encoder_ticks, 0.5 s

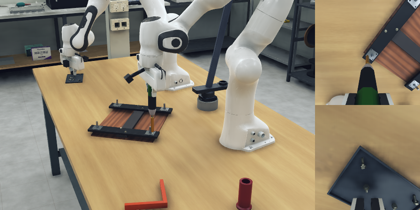R joints -46 33 7 122 -9 25 -53, 506 -708 33, 0 0 -100, -36 93 0, 9. L joints 22 -26 3 165 2 41 23, 372 218 216, 1 -1 -100, 0 -100 1, 30. Camera 908 1616 789, -34 -86 -39, -93 38 -1
1529,2427,2128,3436,1949,2335,1448,9,2297,1749,2081,3921,2076,2511,2305,30

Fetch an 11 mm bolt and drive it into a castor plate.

1529,2427,2128,3436,1949,2335,1448,10,2296,1770,2082,3928,2077,2483,2305,0
